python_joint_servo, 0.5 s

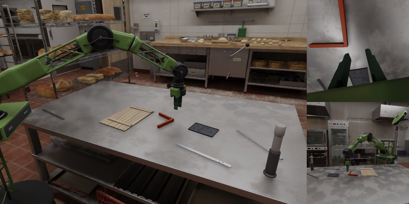R joints 0 62 60 0 59 46, 1106 9 80, 0 1 -100, 72 70 0, 38. Torso joints 621. Base. Camera 761 -1114 601, 16 91 -38, 98 -18 -3
arm.servo_j([-0.008, 1.084, 1.040, 0.007, 1.021, 0.806])
arm.gripper.move(0.038)
torso.move(0.621)
base.move(0.000, 0.000, 0.000)

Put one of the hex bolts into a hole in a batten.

arm.servo_j([-0.008, 1.083, 1.042, 0.007, 1.020, 0.806])
base.move(0.097, -0.073, -0.013)
